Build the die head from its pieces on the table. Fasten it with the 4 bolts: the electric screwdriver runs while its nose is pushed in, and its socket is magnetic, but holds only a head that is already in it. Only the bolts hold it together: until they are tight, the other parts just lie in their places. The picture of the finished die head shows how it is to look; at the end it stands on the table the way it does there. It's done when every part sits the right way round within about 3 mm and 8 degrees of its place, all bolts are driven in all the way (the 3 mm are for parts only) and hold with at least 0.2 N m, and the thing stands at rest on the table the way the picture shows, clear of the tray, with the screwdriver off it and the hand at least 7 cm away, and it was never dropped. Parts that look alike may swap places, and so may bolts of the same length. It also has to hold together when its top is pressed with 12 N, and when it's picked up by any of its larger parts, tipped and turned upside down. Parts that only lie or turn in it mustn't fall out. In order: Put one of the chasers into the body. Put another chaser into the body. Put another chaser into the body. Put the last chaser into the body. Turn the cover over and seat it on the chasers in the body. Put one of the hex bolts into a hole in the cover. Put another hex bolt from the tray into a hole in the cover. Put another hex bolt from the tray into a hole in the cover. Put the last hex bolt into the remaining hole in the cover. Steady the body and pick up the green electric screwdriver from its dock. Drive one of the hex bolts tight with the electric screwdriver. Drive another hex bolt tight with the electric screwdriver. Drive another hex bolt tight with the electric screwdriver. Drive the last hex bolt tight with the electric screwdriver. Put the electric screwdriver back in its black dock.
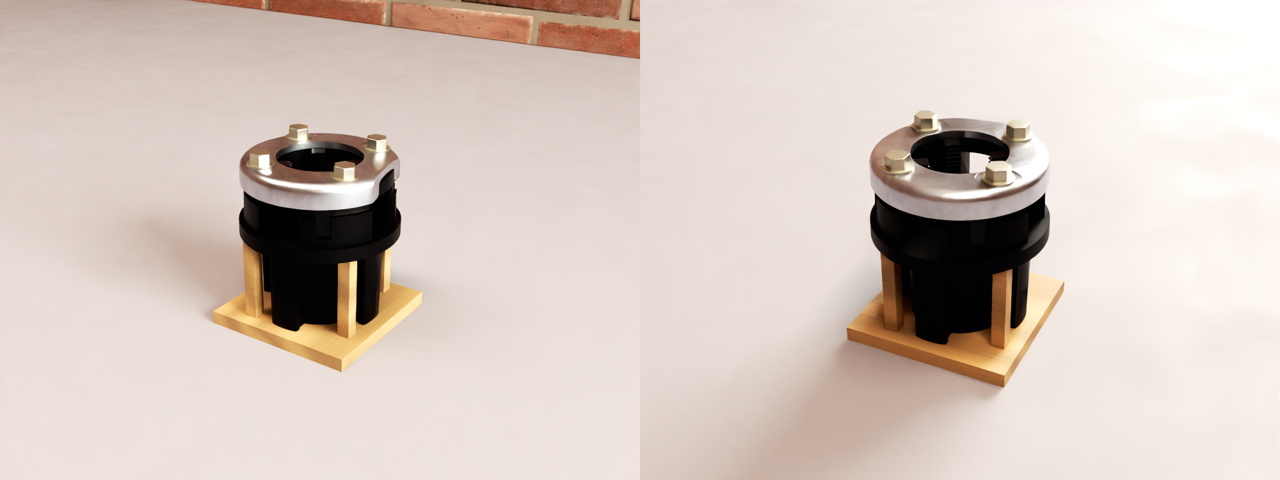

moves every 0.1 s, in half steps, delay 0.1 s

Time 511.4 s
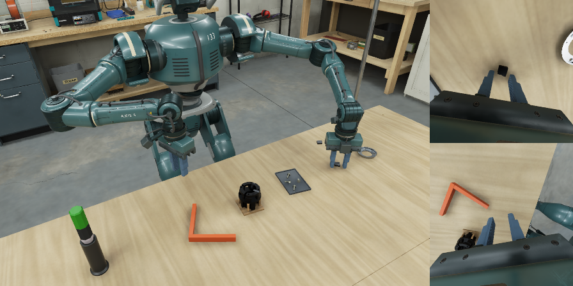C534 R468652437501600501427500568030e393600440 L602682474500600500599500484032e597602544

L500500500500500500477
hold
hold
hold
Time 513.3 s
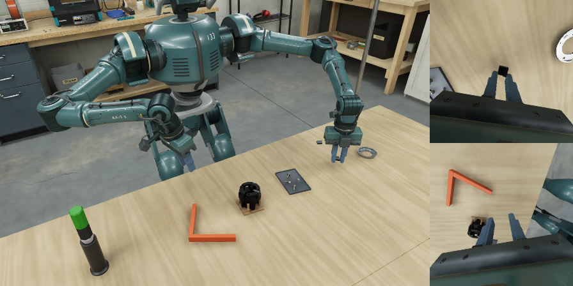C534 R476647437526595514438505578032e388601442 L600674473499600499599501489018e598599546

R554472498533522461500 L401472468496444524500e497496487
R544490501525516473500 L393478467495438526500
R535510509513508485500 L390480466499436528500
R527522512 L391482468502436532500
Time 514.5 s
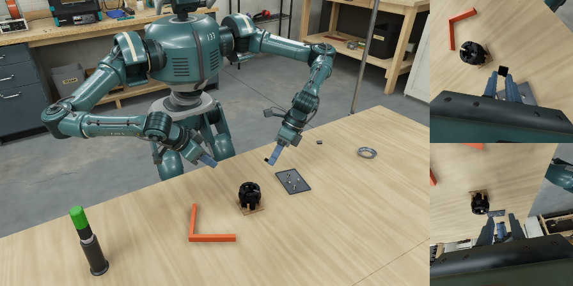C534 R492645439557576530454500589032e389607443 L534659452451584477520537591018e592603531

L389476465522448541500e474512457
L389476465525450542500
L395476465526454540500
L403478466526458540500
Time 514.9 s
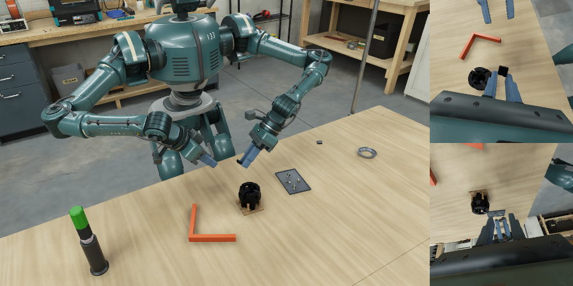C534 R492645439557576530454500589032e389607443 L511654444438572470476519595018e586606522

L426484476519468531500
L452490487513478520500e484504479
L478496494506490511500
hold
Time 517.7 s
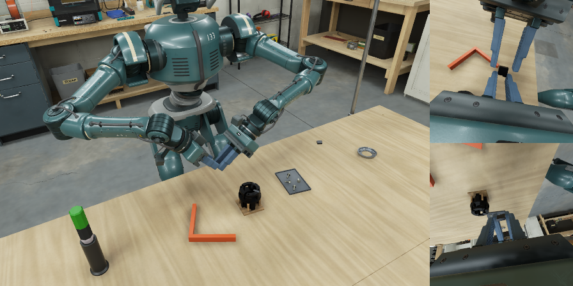C534 R494647439557577530454499589032e391608443 L497651440431563465454500589018e582608517

R503504500
hold
hold
hold
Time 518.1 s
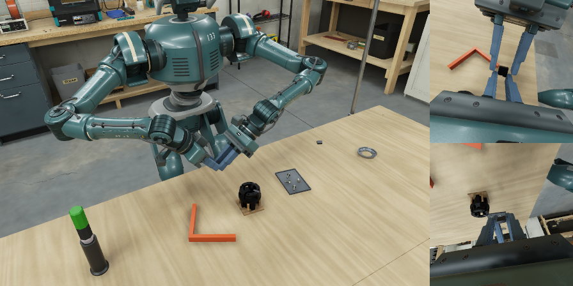C534 R494648439556577529455499589032e391608443 L496651440431563465454500589018e582608517

hold
R500498500500500500477
hold
hold
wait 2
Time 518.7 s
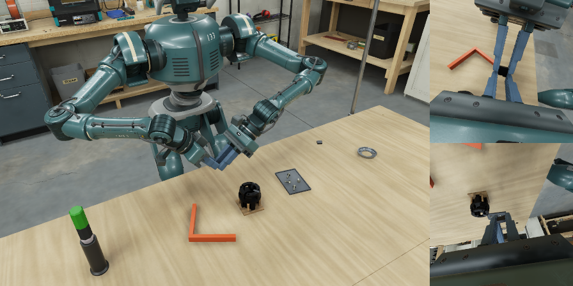C534 R494648439556577529455499589018e391608443 L496651440431563465455500589018e582608517

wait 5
L500500500500500500515
L500500500500500500512
hold
hold
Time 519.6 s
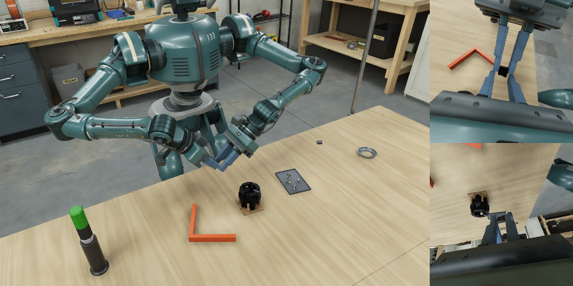C534 R494648439556577529455499589018e391608443 L496651440431563465455500589030e582608517

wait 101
R500498497498498501500 L504496502
R501490492494492505500 L514488505
R517492487486482511500 L529482515500500497500
R550512486474464522500 L549480530501502494500
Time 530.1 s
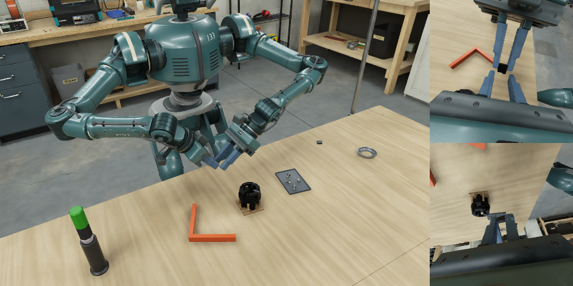C534 R495647438552581529449502586018e395607441 L499649441431564465455500589030e584607519

R576530484468452530500 L570486544501504489505
R585534482467446533500 L583502557501506482500e541472559
R572534482473450531500 L587516564503508478500
R553536487481462525500 L591522566503510475497
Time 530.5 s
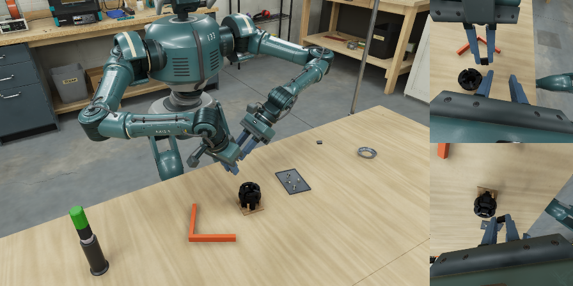C534 R511653434522595524421503561018e426604436 L516648452438572468458505591035e592602532

R531536491488478514500 L591526566505512474500
R512530496495490506500 L592526563505512474500
R503522498 L592526563505512474500e522480564
L593524567506512475500
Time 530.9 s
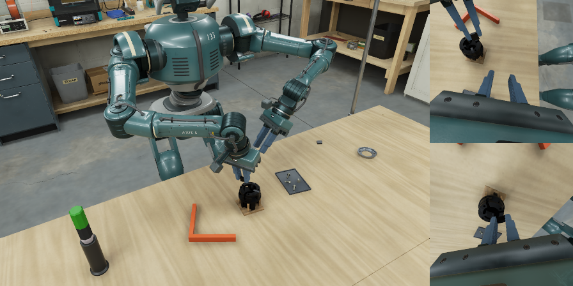C534 R515659433513597521415499553018e435604437 L533653464449582474466509594032e597600542

L594522569506512475500
L593522567506512475500
L594524566506512475500
L594526566507514477500
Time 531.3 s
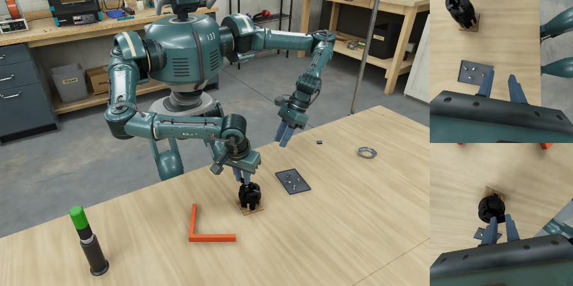C534 R515660433513597521415500553018e435605437 L555658480464591481477511597032e600596560

L594526566507514477500e501486557
L592522563507512477500
L589520563509512475500
L591524566510514477500
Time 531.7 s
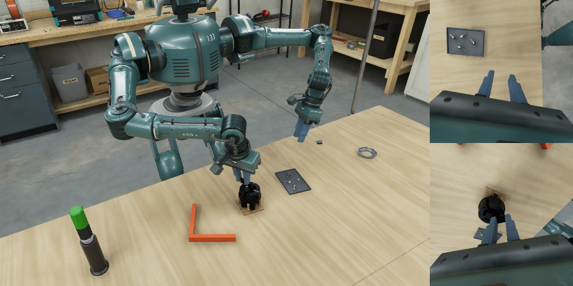C534 R515660433513597521415500553018e435606437 L574663494479597489488509599032e600594572

L593524567510514477500
L594524569510514477500
L589524565510512480500
L573528555509510483500
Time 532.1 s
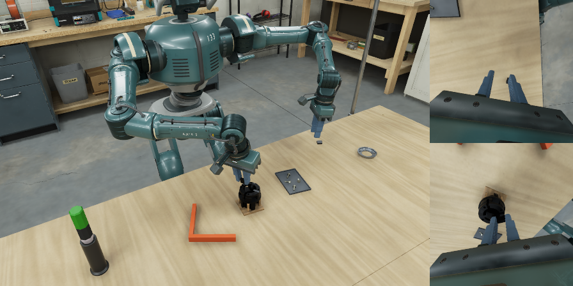C534 R515659433513597521415500553018e435606437 L591668506492600496498504600032e599594580

L551534539506508488500
L529542521504504492500
L511540507
L503530500
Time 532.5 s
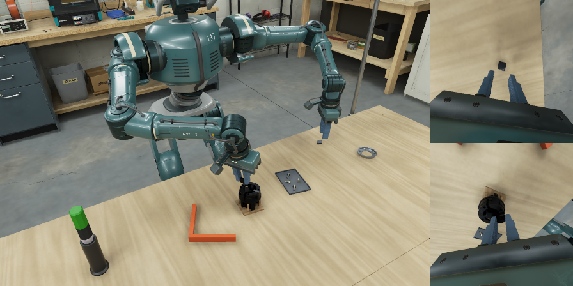C534 R515660433513597521415500553018e435606437 L601676513499600500503500600032e598595584

L502516499
hold
hold
hold
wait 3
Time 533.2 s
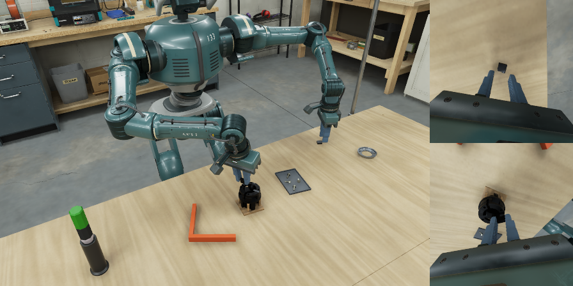C534 R515660433513597521415500553018e435606437 L601678513499600500503500600032e598595583

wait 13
R500502500
hold
R497506500e497494500
R497508500
R499508498497500500500
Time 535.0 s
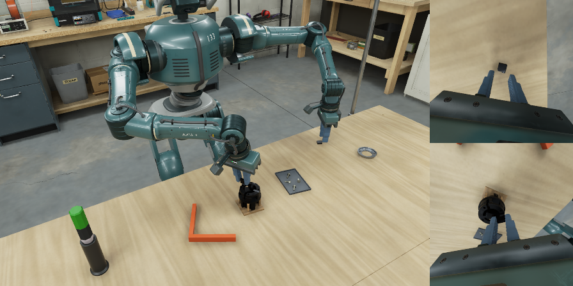C534 R515660433513597521415500553018e435605437 L601678513499600500503500600032e598595583

R499510498
R499506498
R499504498
R499502498
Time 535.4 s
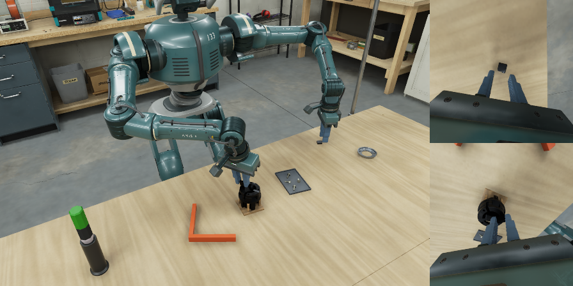C534 R515662433513597520415500553018e434605437 L601678513499600500503500600032e598595583

R498502497
hold
R498502497498500501500
R499502498494500505500
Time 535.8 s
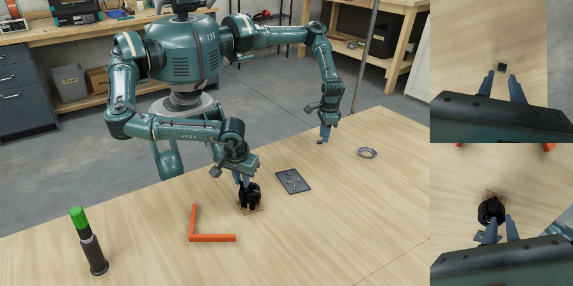C534 R515662432513597521415500553018e434606437 L601678513499600500503500600032e598595583

R499502498488500507500
R500502500485500509500
R500502500485500509500
R500502500486500508500
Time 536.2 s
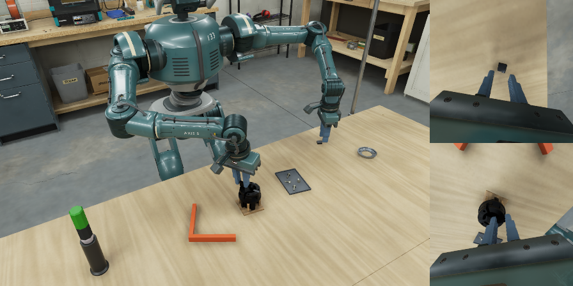C534 R515662432508599512415500553018e436604437 L601678513499600500503500600032e598595583

R500502500488500507500
R500504500491500507500
R500504500494500505500
R499506498495500504500
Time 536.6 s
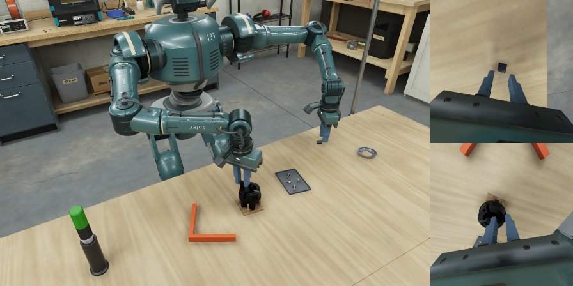C534 R515662433503600504415500553018e439602437 L601678513499600500503500600032e598595583

R500506500495500504500
R500508500494500505500
R500510500495502504500
R500514500
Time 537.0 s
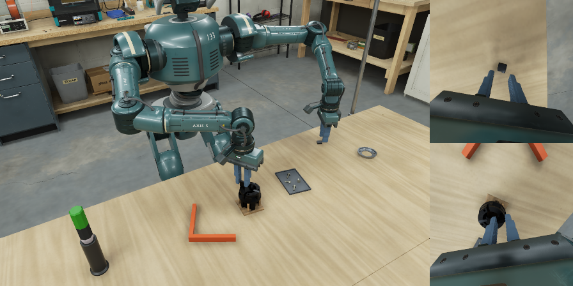C534 R515662433501600501415500553018e440602437 L601678513499600500503500600032e598595583

R502510499500504500500
R502508499
R502510499
R502510499
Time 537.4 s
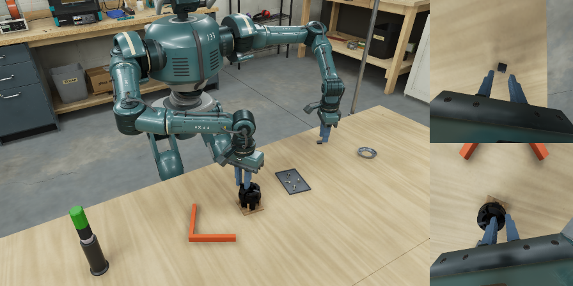C534 R515665433500600500416500555018e441603438 L601678513499600500503500600032e598595583

R503510498
R503508498
R504510499
R503512498
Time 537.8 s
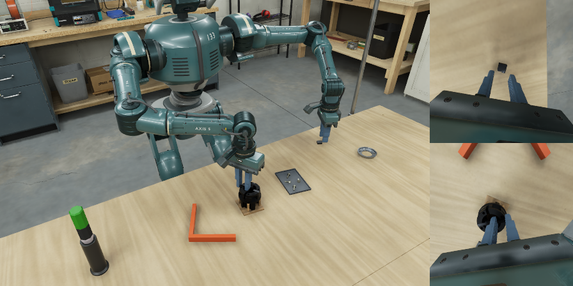C534 R515666433499600501416499555018e441604438 L601678513499600500503500600032e598595583

R503512498
R503508498
R502510499
hold
